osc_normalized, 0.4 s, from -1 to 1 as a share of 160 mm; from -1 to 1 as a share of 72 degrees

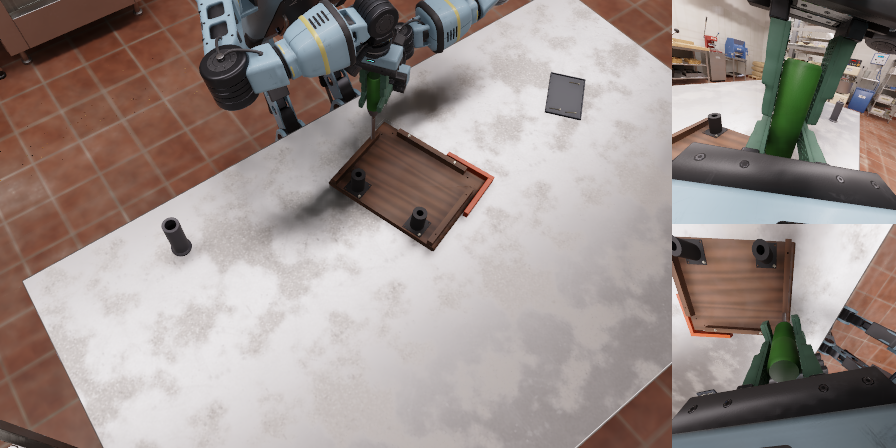R 448 -95 978, 4 4 -100, -84 -54 -5, 33. L 459 -109 944, 54 -84 -1, -84 -54 -5, 33. Base. Camera 1117 -696 1961, -39 29 -88, 59 81 1

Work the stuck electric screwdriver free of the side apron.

[0.000, 0.000, 0.000, 0.000, 0.000, 0.000, 1.00, 0.000, 0.000, 0.000, 0.000, 0.000, 0.000, 1.00, 0.000, 0.000, 0.000]
